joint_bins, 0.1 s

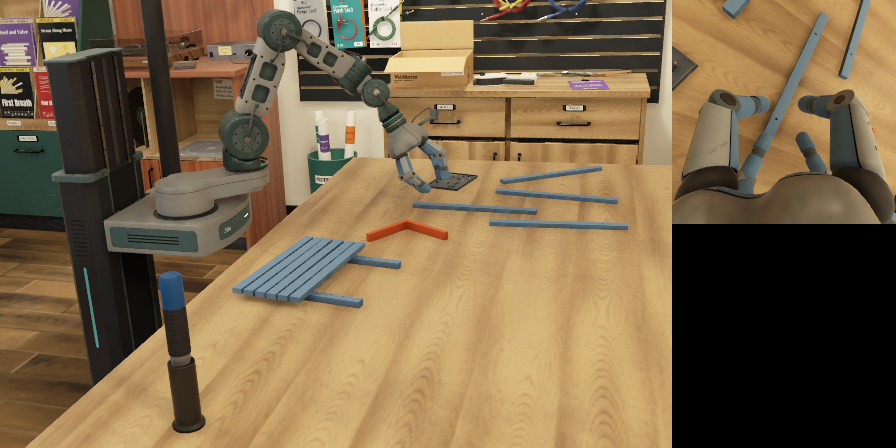R joints -45 13 16 118 19 17 130, 616 272 834, 55 -3 -84, -26 -96 -14, 58, tips 0 -38 157, 38 0 158, 0 38 158, -39 0 158. Torso joints 471. Base. Camera 994 -1666 1400, -30 90 -32, 95 30 -5

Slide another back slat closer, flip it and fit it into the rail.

133 124 131 121 126 137 102 92 128 128 128 128 128 128 128 128 128 128 128 128 128 128 128 128
